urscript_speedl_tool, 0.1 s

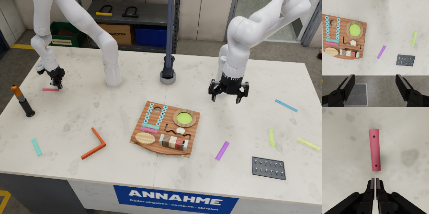R -598 1055 1094, 0 100 0, 11 0 99, 4. L 259 748 694, 0 100 0, 99 0 -11, 85. Camera 1103, 0 75 66, 100 0 0

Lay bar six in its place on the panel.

speedl(in_tool([0.002, 0.014, 0.032, 0.00, 0.00, -0.16]), a=5) # right
rq_move(235) # right
speedl(in_tool([0.000, 0.000, 0.000, 0.00, 0.00, 0.00]), a=5) # left
rq_move(0) # left
